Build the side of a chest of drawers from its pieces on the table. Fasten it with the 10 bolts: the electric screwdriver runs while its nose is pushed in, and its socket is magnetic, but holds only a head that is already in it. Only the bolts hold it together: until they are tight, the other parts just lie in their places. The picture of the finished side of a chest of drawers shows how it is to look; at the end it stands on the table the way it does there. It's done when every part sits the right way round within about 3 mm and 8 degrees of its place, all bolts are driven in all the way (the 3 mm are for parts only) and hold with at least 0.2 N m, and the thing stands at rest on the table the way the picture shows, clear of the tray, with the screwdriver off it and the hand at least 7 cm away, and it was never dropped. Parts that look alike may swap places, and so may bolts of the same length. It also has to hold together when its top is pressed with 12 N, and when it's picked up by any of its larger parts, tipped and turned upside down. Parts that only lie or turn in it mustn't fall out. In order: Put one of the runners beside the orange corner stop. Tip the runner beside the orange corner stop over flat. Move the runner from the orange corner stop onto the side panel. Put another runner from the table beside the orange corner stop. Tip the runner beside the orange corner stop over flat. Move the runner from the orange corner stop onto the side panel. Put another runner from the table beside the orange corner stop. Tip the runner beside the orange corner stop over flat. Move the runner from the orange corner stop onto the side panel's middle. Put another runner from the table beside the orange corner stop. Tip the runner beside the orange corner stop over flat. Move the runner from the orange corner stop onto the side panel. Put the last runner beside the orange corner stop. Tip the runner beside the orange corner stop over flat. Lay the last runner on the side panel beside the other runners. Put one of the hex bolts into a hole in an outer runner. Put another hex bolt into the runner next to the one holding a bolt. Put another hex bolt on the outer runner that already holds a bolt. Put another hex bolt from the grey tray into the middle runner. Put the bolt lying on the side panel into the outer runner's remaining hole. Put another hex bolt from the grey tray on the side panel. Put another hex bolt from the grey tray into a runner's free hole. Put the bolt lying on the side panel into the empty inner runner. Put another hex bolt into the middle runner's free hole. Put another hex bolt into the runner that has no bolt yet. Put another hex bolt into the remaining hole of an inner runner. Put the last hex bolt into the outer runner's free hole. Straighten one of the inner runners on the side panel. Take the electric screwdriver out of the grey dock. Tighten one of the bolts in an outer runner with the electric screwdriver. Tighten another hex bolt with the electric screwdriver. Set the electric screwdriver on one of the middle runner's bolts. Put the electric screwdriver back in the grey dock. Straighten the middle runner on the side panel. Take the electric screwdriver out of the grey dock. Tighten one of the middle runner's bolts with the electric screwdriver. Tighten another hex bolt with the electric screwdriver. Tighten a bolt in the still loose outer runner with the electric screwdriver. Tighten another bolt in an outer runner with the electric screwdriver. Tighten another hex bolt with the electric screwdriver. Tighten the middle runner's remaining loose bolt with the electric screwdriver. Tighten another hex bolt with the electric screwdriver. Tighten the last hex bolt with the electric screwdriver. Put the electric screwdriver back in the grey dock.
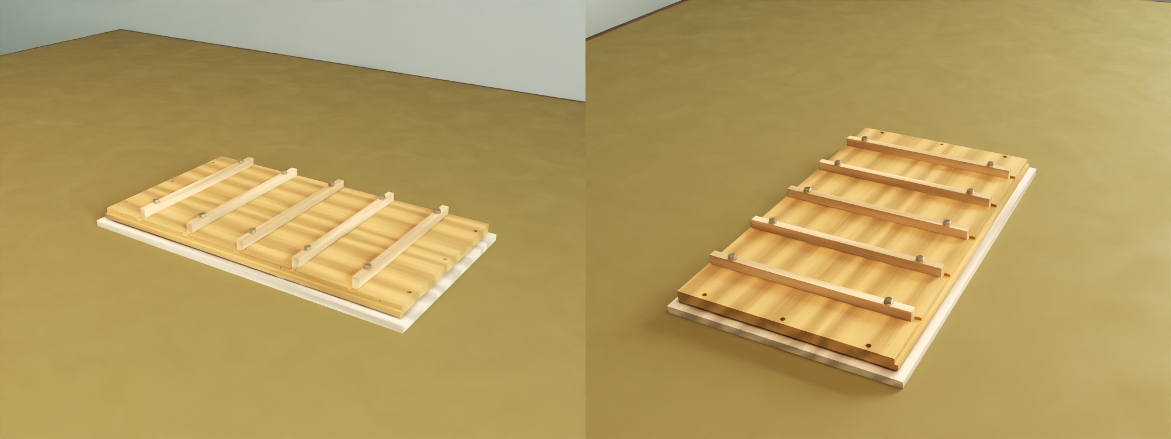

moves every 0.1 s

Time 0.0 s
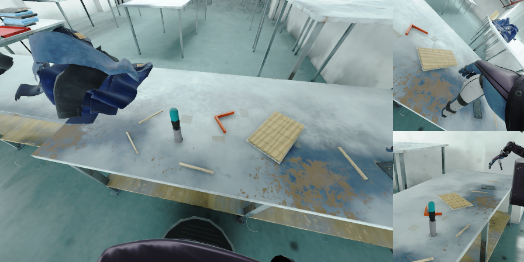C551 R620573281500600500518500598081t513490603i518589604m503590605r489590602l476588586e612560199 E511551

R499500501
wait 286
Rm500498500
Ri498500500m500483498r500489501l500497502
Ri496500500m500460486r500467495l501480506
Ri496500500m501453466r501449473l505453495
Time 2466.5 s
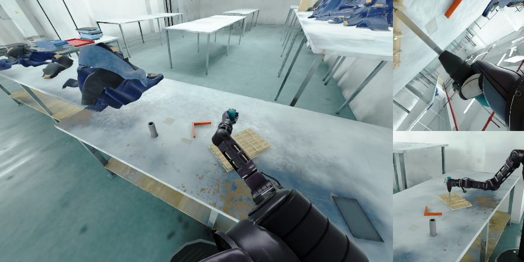C545 R553613388588502548452507587000t514538601i518543603m504539601r491539600l477552592e560619290 E466544

R499504499
hold
Rl501499500
hold
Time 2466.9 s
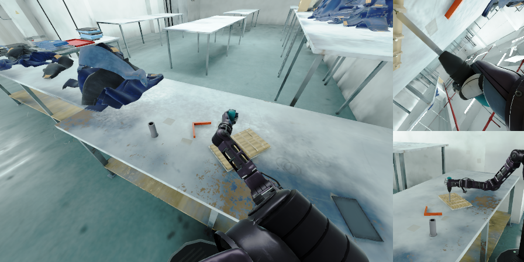C545 R553614388588502548452507587000t514538601i518543603m504539601r491539600l477552592e560619290 E466544

R499503499
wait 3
R499502500
hold
hold
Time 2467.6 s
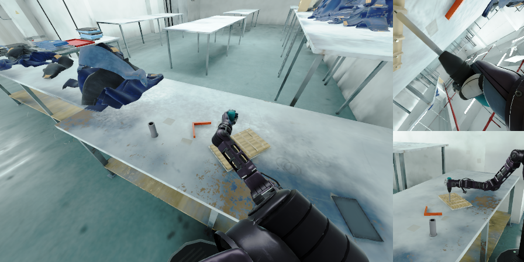C545 R553614388588502548452507587000t514538601i518543603m504539601r491539600l477552592e559619290 E466544

R500502499
R500503499
hold
R499502500
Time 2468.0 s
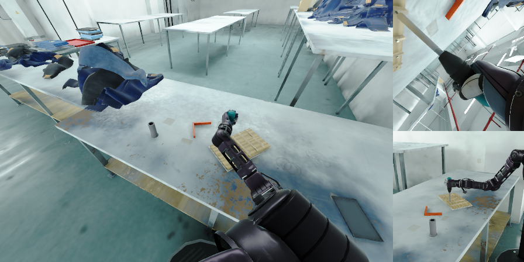C545 R553614388588502548452507587000t514538601i518543603m504539601r491539600l477552592e559619290 E466544

hold
Rl500499500
R499502499
hold
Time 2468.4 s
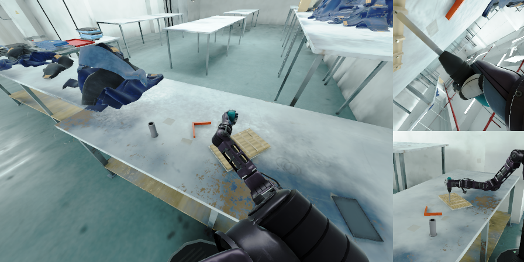C545 R553614388588502548452507587000t514538601i518543603m504539601r491539600l477552592e559619290 E466544

Rl500498499
hold
R499503499
Rl501500500
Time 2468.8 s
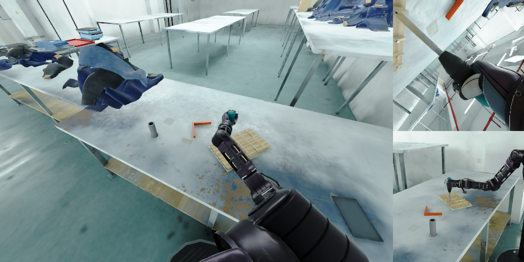C545 R553615388588502548452507587000t514538601i518543603m504539601r491539600l477551591e559619290 E466544

hold
hold
hold
hold
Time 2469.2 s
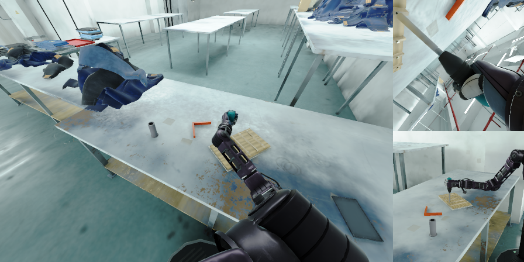C545 R553615388588502548452507587000t514538601i518543603m504539601r491539600l478552591e559619290 E466544

Rl499500500
Rt506520490
R500502500
Rl501499500
